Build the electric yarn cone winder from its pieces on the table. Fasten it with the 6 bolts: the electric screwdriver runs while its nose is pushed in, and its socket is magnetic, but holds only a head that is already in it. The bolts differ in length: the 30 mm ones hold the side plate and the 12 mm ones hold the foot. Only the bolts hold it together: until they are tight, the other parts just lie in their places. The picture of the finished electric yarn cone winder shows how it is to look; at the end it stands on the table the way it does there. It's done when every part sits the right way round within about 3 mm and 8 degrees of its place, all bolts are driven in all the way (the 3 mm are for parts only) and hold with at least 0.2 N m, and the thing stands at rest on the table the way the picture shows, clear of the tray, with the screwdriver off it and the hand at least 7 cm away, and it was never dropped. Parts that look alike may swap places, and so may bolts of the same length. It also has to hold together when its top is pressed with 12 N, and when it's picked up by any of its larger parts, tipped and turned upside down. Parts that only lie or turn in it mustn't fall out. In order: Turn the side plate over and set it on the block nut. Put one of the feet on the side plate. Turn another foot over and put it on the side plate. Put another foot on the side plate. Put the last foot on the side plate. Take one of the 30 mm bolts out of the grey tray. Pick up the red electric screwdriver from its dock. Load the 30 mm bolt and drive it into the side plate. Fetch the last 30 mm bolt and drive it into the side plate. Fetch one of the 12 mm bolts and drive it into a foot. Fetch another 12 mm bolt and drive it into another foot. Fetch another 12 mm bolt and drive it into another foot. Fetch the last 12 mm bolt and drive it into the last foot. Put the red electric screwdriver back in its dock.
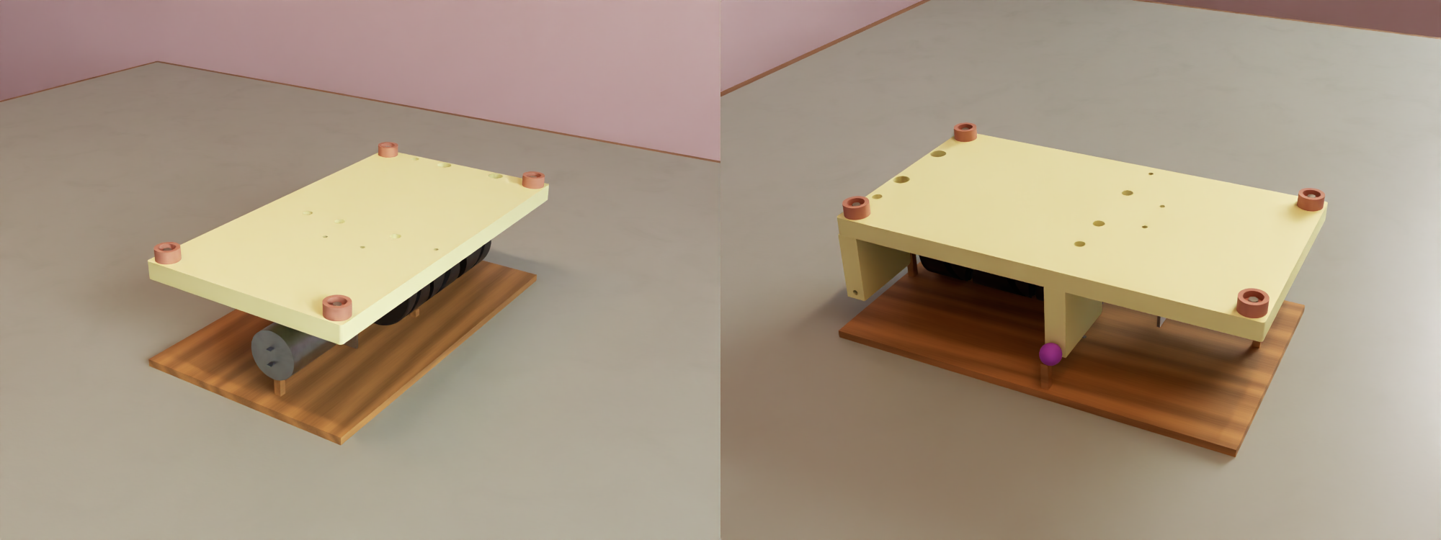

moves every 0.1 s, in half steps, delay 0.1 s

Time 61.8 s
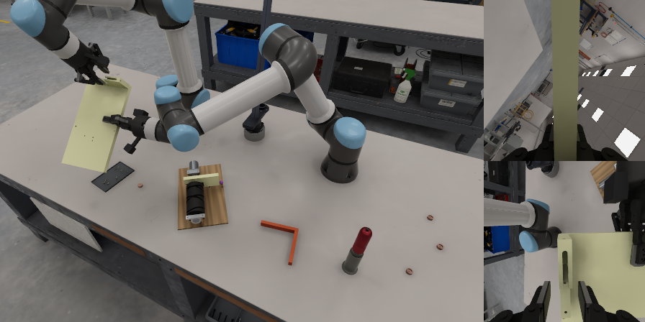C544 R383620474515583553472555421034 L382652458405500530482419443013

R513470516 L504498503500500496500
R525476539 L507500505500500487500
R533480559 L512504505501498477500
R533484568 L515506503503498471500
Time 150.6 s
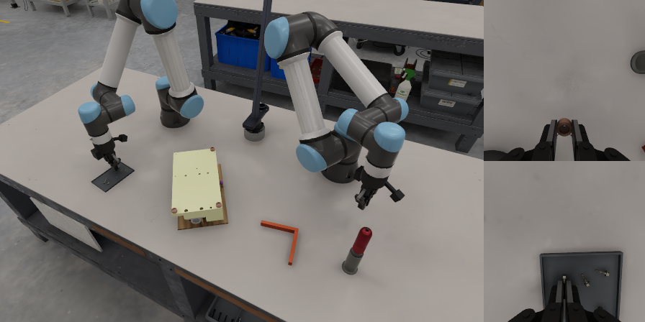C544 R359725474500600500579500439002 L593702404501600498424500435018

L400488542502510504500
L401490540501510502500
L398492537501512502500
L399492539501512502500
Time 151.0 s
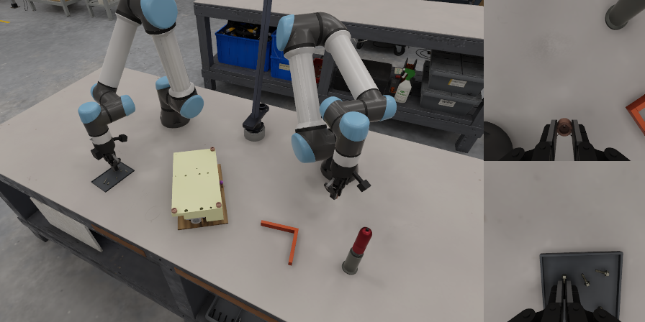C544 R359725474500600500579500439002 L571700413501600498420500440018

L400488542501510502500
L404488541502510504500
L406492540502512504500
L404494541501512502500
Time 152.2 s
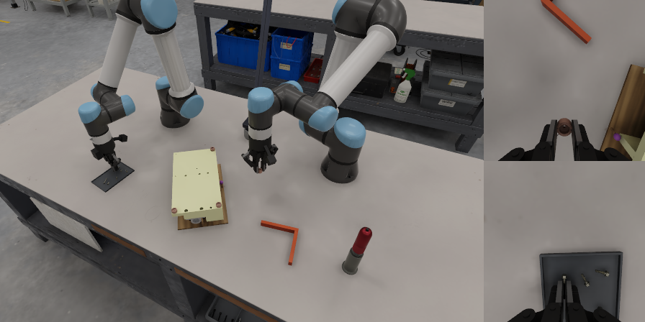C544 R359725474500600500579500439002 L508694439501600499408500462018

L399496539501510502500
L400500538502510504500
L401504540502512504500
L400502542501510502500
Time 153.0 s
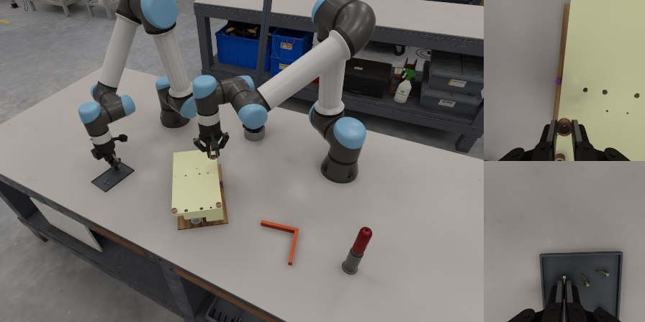C544 R359725474500600500579500439002 L468692456501600499403501475018

L399506539501508502500
L399510541501510502500
L400510542501508502500
L405514538501508502500
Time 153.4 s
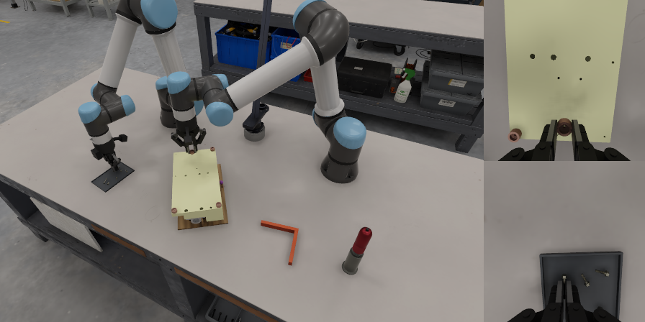C544 R359725474500600500579500439002 L446693465501600499402500482018

L413520532501506502500
L435526522501504502500
L467530510
L488522502
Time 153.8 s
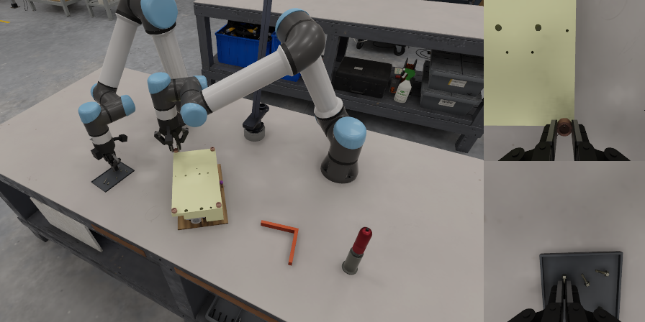C544 R359725474500600500579500439002 L428698472501600499401501486018

hold
hold
L500500500
hold
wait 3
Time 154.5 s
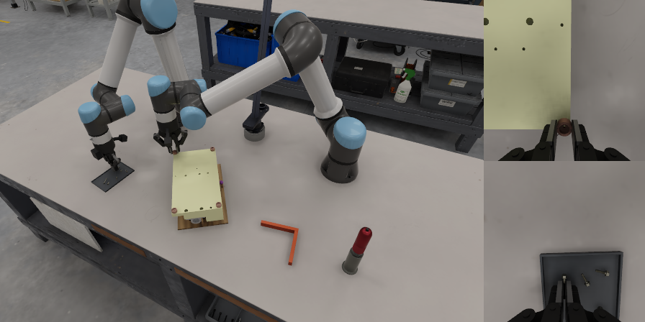C544 R359725474500600500579500439002 L427700472500600499401500486018

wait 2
L500502500
L503504501
L505508502
L503506501
L500506500
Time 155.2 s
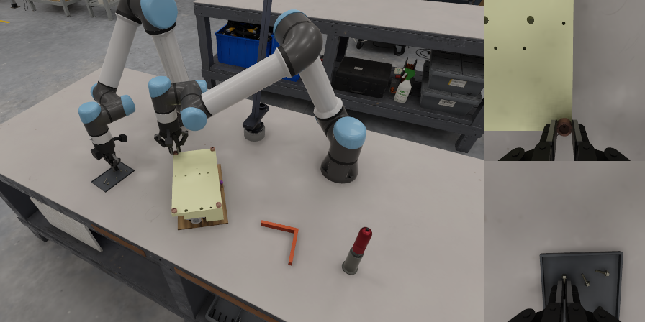C544 R359725474500600500579500439002 L428701472500600499401500486018

L499504498
L500504500
L500502500
hold
hold
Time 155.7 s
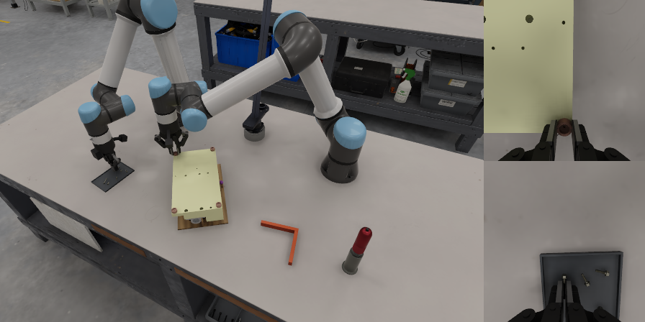C544 R359725474500600500579500439002 L428701472500600499401500486018

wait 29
L500502500500500500514
L500502500500500500504
hold
hold
L500498500
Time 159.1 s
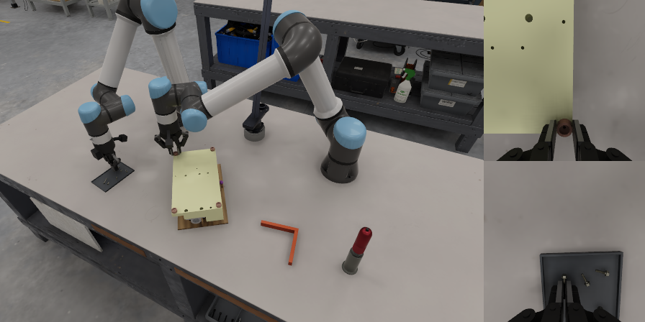C544 R359725474500600500579500439002 L428702472500600499401500486021

L500484500
L501468502
L514462493
L532468479
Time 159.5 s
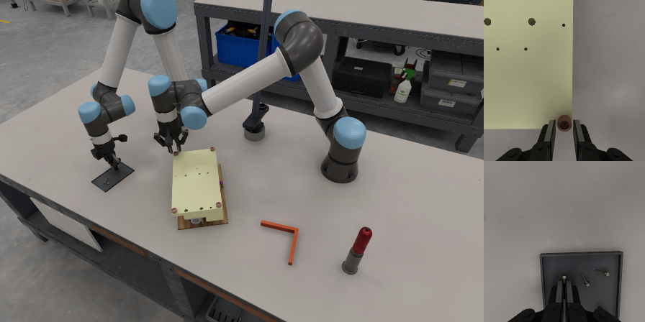C544 R359725474500600500579500439002 L428698472500600499401500486022

L553472459
L572476447500500500533
L580478441
L578482442
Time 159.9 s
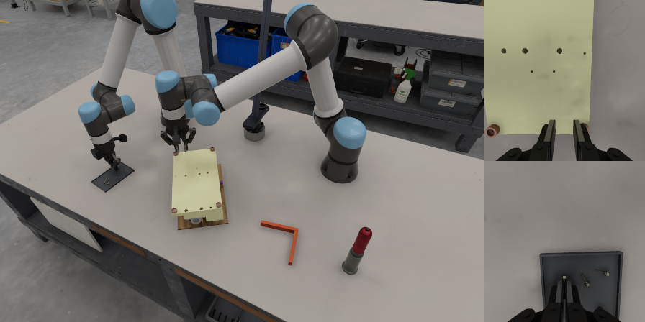C544 R359725474500600500579500439002 L439692464499600499401499486027

L577486440499498498500
L581488438
L584484436
L587482437501498497500
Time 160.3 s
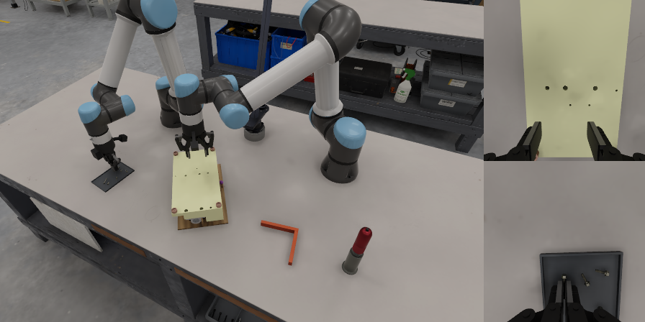C544 R359725474500600500579500439002 L456689451499600499401499485055

L585482438
L582482437499498498500
L584482436
L587484437
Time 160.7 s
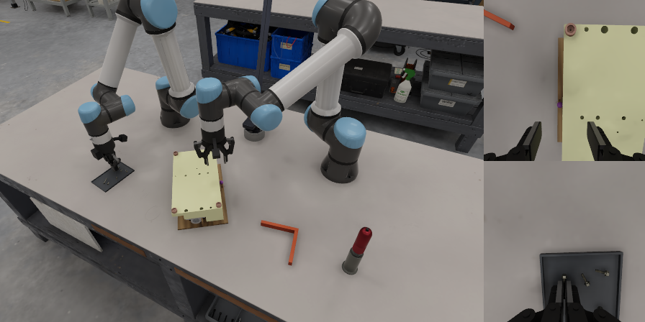C544 R359725474500600500579500439002 L472685440499600500401499484055

L587486437499498498500
L589486434
L590486431
L585486434499498498500
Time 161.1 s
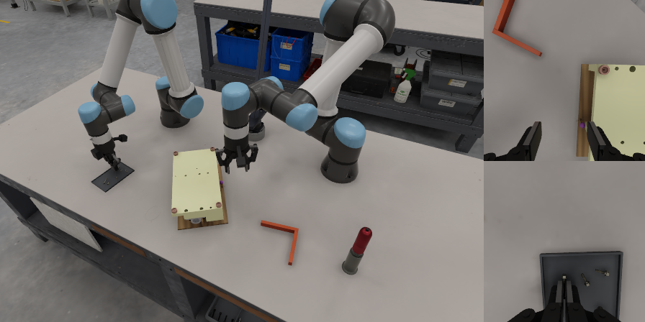C544 R359725474500600500579500439002 L493682424498600500401498483055

L582486437
L583486439
L585486443500498496500
L588486443
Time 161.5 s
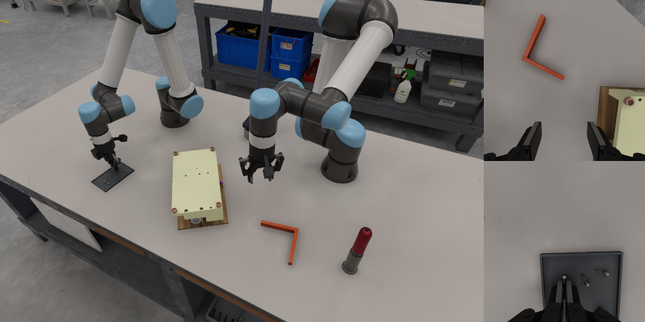C544 R359725474500600500579500439002 L512679410498600500402498482055

L588484439499498498500
L589484434
L587484433499498498500
L582484437
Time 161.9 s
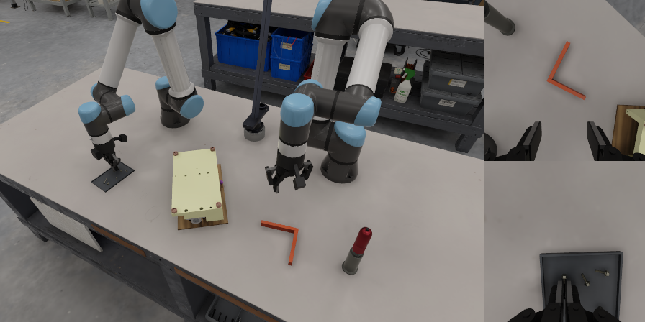C544 R359725474500600500579500439002 L529676399499600500402499481055

L581482438
L582480437
L582480437501498497500
L581480434
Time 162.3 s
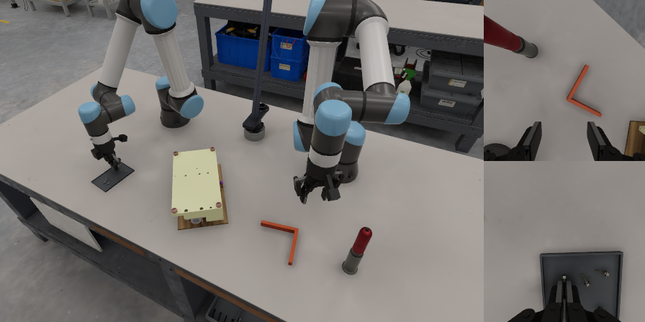C544 R359725474500600500579500439002 L549672384499600500402499480055

L580484436499498498500
L582488437
L581496440499498498500
L574502444
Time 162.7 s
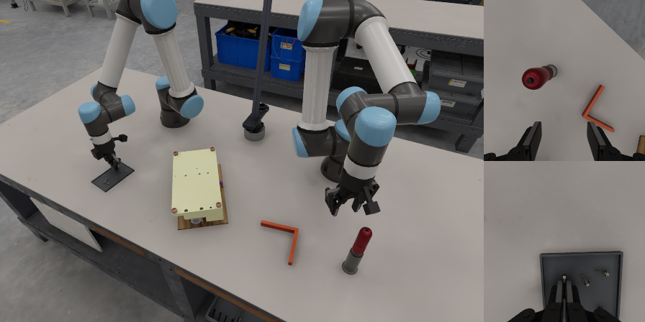C544 R359725474500600500579500439002 L565668372499600500402499479055

L555510458
L528518476
L511514490
hold
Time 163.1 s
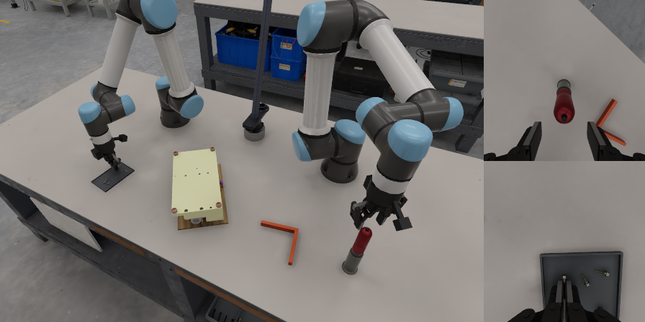C544 R359725474500600500579500439002 L578669362499600500402499478055

hold
L500500500
hold
hold
hold
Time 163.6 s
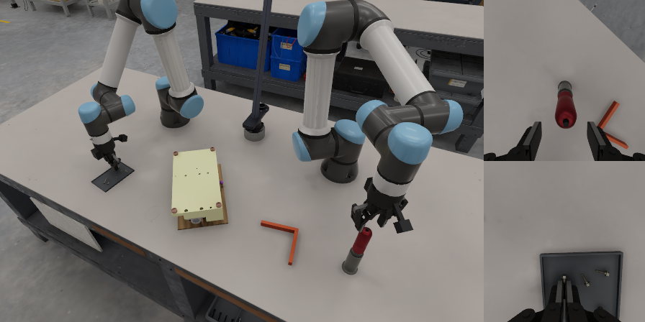C544 R359725474500600500579500439002 L579671361500600499402500478055

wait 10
L500504500
L498520501
L496540500
L496554497
L498558496
